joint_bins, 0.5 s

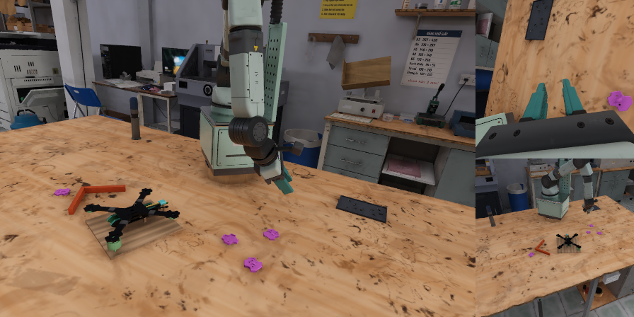R joints -74 49 7 122 -127 -41 -125, -75 323 870, -63 -14 -76, 29 87 -40, 30. Camera 286 953 1220, -29 -88 -37, -96 29 7

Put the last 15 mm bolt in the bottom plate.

118 166 166 99 135 124 96 81
